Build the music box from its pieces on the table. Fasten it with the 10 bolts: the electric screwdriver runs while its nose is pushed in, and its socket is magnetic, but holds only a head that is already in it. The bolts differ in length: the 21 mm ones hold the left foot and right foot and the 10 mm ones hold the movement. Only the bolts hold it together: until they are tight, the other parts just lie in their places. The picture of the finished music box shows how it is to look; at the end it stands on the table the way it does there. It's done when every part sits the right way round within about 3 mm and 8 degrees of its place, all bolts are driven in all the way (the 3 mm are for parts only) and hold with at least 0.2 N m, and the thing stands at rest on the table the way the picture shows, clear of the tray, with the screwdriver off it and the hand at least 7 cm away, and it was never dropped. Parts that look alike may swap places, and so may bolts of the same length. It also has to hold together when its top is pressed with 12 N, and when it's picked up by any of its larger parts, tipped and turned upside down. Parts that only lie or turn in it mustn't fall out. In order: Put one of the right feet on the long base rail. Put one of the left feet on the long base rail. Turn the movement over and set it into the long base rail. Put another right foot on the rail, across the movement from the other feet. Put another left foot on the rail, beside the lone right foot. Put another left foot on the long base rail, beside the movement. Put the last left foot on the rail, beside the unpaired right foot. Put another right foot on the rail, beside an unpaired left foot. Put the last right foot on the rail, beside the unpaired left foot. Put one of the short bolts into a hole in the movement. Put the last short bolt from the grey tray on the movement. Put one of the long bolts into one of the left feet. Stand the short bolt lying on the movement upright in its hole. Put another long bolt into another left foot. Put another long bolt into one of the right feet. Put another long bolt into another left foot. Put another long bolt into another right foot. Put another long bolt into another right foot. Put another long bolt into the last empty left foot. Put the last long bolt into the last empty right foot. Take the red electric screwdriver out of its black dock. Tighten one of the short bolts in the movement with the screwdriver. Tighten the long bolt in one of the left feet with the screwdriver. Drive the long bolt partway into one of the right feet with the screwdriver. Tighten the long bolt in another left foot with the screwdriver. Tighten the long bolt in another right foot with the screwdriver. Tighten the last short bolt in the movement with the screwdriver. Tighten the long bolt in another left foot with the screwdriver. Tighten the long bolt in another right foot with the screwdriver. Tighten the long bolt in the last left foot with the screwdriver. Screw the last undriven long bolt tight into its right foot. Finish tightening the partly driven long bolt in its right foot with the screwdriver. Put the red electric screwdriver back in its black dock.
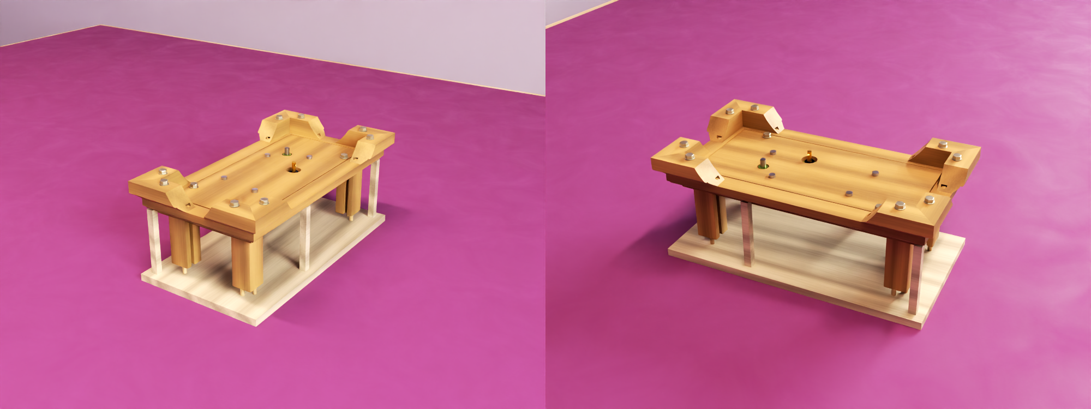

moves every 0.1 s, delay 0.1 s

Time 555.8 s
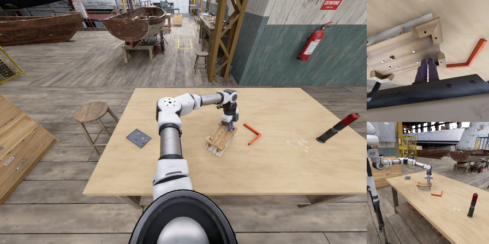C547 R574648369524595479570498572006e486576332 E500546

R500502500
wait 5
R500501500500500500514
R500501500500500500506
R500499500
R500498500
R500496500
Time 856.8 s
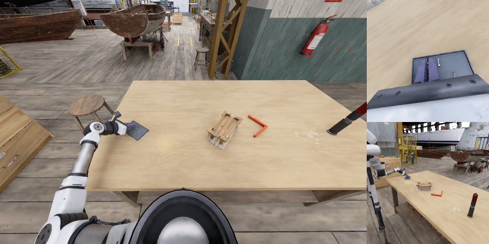C547 R423641377542559569586499448006e417614248 E500546

R535466500490497496500
R543470500487495495500
R547475500486494494500
R549479500485494494500
R550482499484494494500
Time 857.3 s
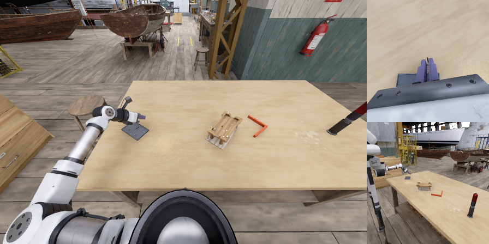C547 R443625378542569559589482458006e412599252 E500546

R551484498484493494500
R552486499484493495500
R553489500484493495500
R554491501485492495500
R553493500485492496500
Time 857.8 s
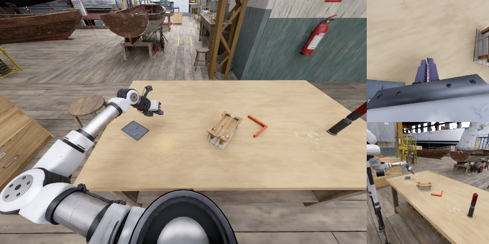C547 R471618377543580543590464478006e413582267 E500546

R553493499484492497500
R553493498484492497500
R554493497484492497500
R555493499484491498500
R555494500484491498500
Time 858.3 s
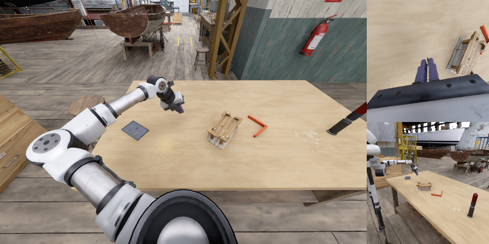C547 R500614376542587524590456504006e421570287 E500546

R554495500485491499500
R553495500485491499500
R553495499484491500500
R553497499484490500500
R554499500484490501500
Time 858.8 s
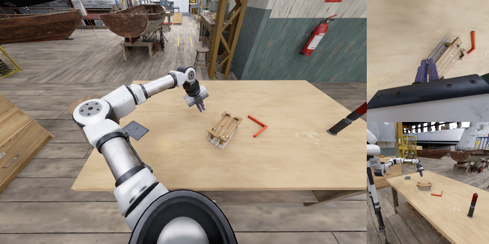C547 R529612376541591504586460532006e439561308 E500546

R554500501484490501500
R552502501484491502500
R549503501485491502500
R548504500485490503500
R547505499484490503500
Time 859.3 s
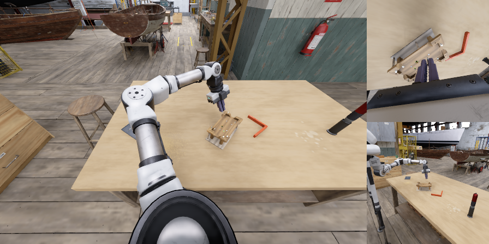C547 R557613376539591484579476557006e465560324 E500546

R546507497484491504500
R542510497486491504500
R532514499490493503500
R521514500494496502500
R510509500
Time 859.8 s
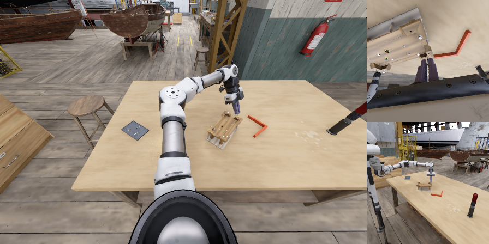C547 R578618375536587467570497571006e490565332 E500546

hold
hold
hold
hold
R500500500499500500500
hold
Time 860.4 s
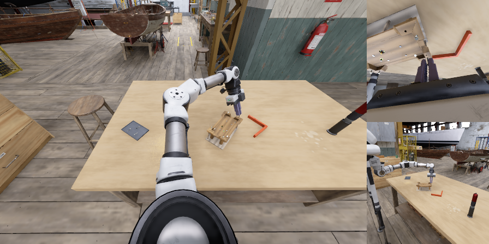C547 R580619375536587467570498572006e493567332 E500546

hold
hold
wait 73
R498502500
R498504500
R498505500
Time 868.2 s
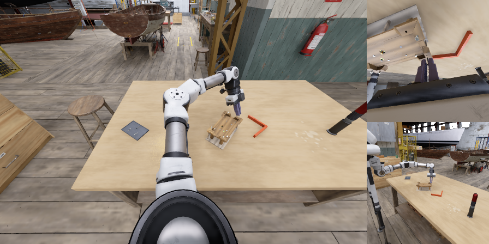C547 R579620375536587466570499572006e493567332 E500546

R499504500
R500504500
R500503500
hold
hold
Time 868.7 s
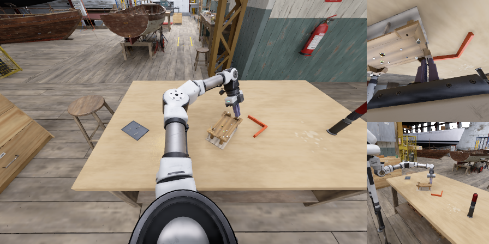C547 R579622375536587466570499572006e493568333 E500546

hold
hold
hold
hold
R500501500
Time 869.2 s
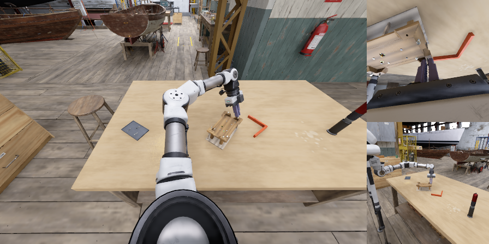C547 R579622375536587466570499572006e493568333 E500546

R500503500
R500505500
R500506500
R500505500500500500515
R500503500500500500504
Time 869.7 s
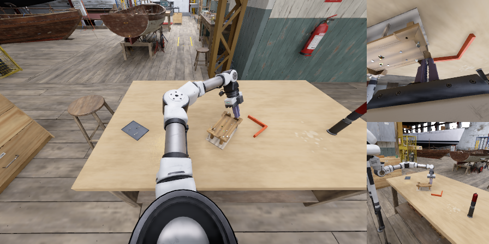C547 R579624375536587466570499572006e493569333 E500546

hold
R499500499
hold
R500498500
R500496500
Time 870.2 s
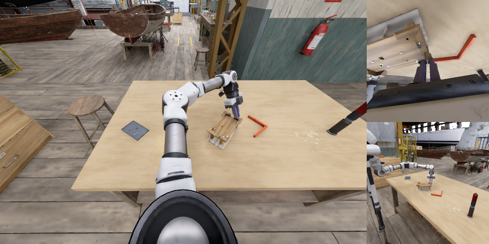C547 R579624375536587466570499572010e492569333 E500546

R500493500
R500490500500500500505
R500487502
R499486502
R498490501
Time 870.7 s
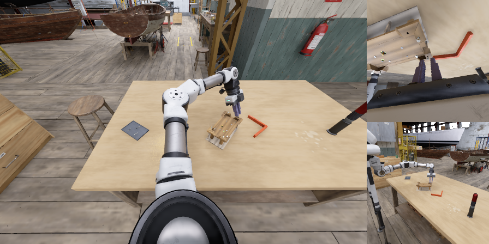C547 R579619375536587466570499572015e493567332 E500546

R499496501
hold
hold
hold
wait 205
R498498500501500500500
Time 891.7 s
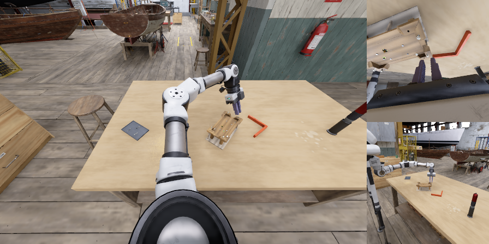C547 R578617376536587466570499572015e493566332 E500546

R491491500503501499500
R482485501505503498500
R470485501510506496500
R461488501513509495500
R455492500515510495500
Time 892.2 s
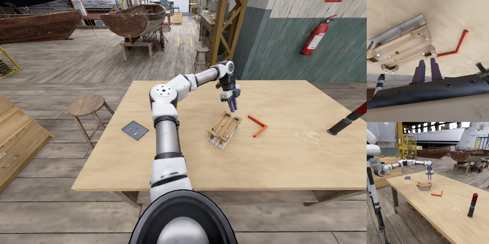C547 R569612376538589474574488566015e483562330 E500546

R453496499515510495500
R452499498515510496500
R451500498515510497500
R450501498515510497500e452506473
R449502498515510498500
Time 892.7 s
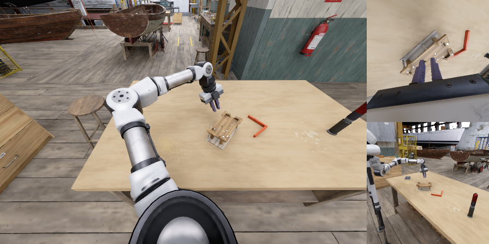C547 R543611375541591492583466545015e455560320 E500546

R449502499515510498500
R449502499515510498500
R449503500515510499500
R450504501515510500500
R450505500516510500500
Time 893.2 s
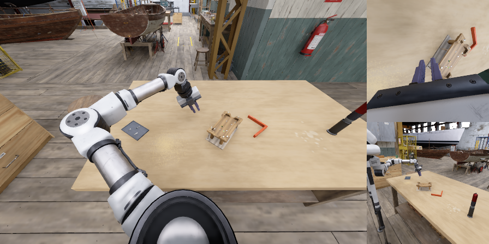C547 R516612375545589510587454517015e433565302 E500546

R449507498516509500500
R449507497516509501500
R450507498516509502500
R449508498516509502500
R448508498515509502500
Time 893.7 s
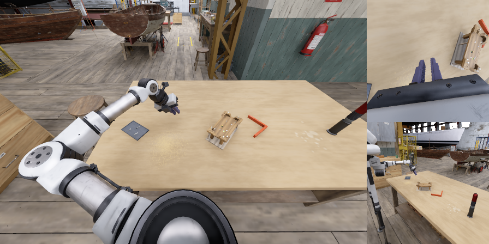C547 R488615374547584529588455488015e418575281 E500546

R447507499516509503500
R447507500516509503500
R449510499516508503500
R451513499516508504500
R452515500516508505500
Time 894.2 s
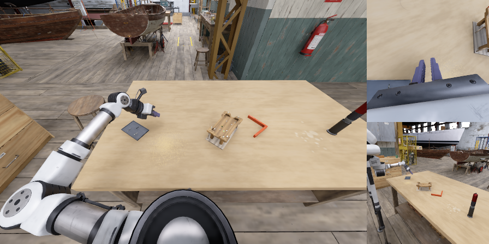C547 R460620373549575545586467462015e412589262 E500546

R453516500516507505500
R455517500517507505500
R456518499517507505500
R460522499516506506500
R467525499513505505500
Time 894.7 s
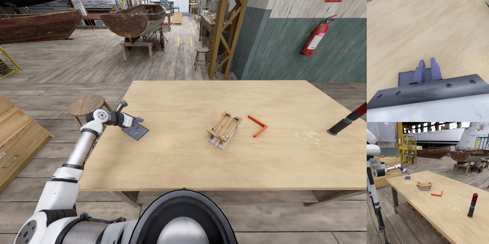C547 R436629373549563560582490443015e414605250 E500546

R478525500508503503500
R488520500504501502500
R496511499
hold
R500500500
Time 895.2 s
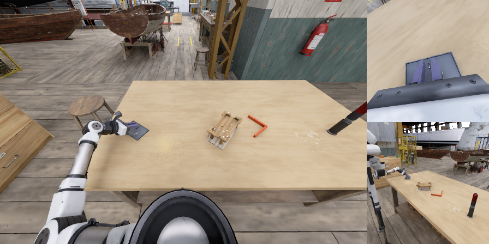C547 R427639373549558565580500440015e417615247 E500546

hold
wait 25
R500502500
R500507500
R499511500
R499512500
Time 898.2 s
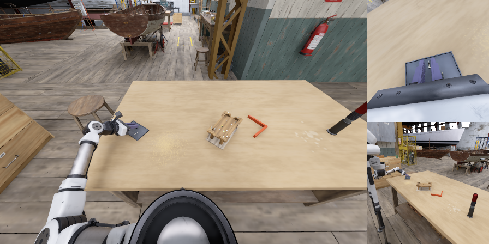C547 R427640373549559565580500440015e417615247 E500546

R500511500
R500507500
R500503500500500500485
hold
hold
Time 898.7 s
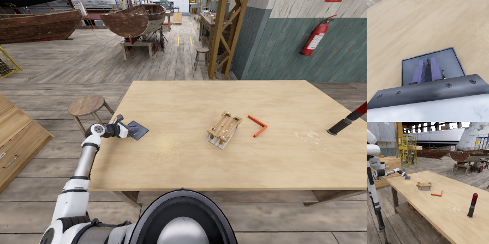C546 R427644373549558565580500440015e418617247 E500546

hold
hold
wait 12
R501498500
R503489499
R507477498500501502500
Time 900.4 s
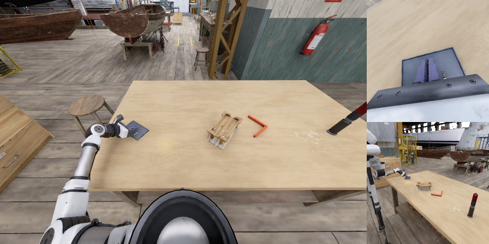C547 R427644373549558565580500440006e418617247 E500546

R515467496500502506500
R523463495501504511500
R532467494501506515500
R537474494500507517500
R539480493500507517500
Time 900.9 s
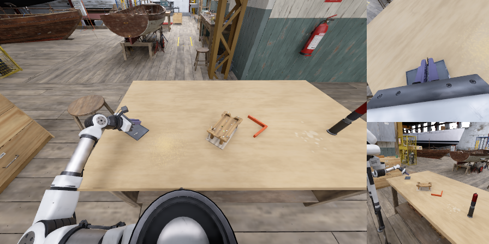C546 R437628371543565563576512436006e414606245 E500546

R538483492500508517500
R537486491500508517500
R536489490499508517500
R537490491499508516500
R537490492498509516500
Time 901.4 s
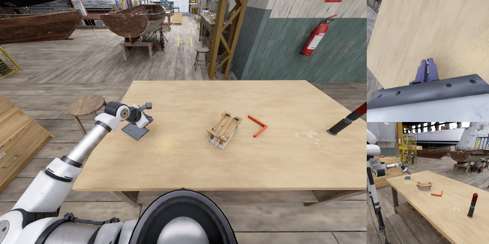C547 R457619366528577558558534426006e410590249 E500546

R537491492498509516500
R538492492497509516500e505470532
R539493493497509516500
R539494493497509516500
R539494493496510516500
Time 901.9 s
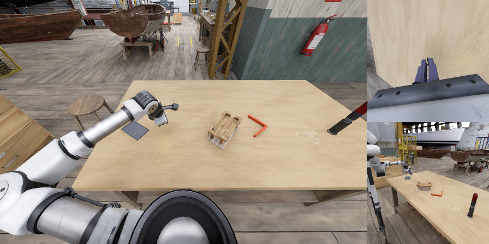C547 R478614362512585551533545417006e412572264 E500546

R539495493496510516500
R539497493495510516500
R539498493495509515500
R538498493494510515500
R536498493494510515500
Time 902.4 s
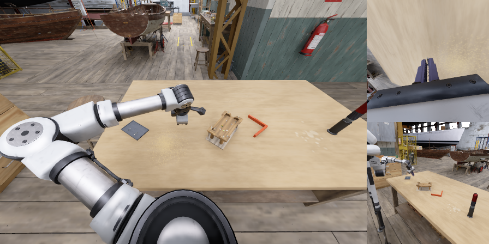C547 R499612358495590543504544410006e424555287 E500546

R535499493494510514500
R535499492493510514500e539496541
R536500491493510514500e541505542
R537501490492510514500
R536503491492510514500
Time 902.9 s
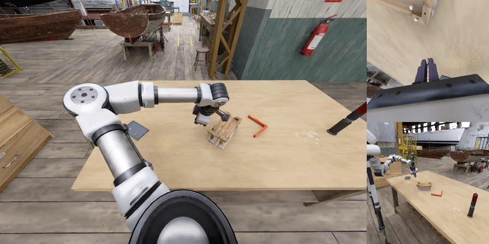C547 R518612354477591535477530407006e445550309 E500546

R535505492492510514500
R531507493491510513500
R527509494491509512500e545497517
R520513496493507509500
R513514497496505506500
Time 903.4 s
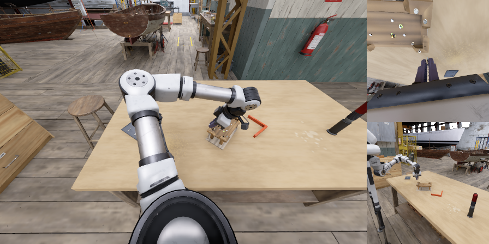C547 R536615350460588526455506411006e471547323 E500546

R507509499498502503500
hold
R500500500
hold
hold
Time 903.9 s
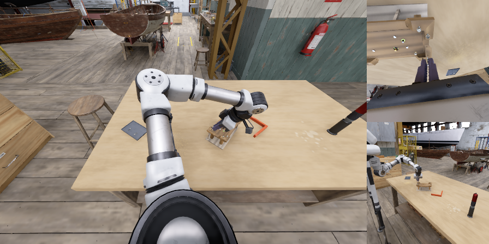C547 R539619349456586524451500413006e477548325 E500546

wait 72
R500502499
R499504499
R499504499
R500504500
R500504500
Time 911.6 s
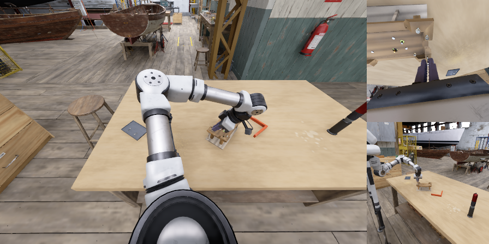C547 R539620349456586525451500413006e477548325 E500546

R500504500
hold
R500501500
hold
hold
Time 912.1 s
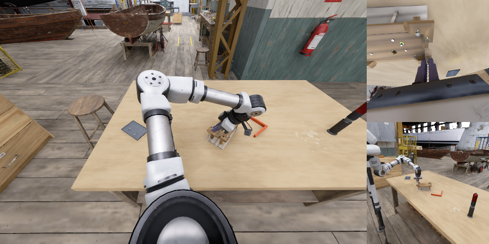C547 R539621349456586524452500413006e477549326 E500546

Re502494499
hold
hold
R500502500
R500504500
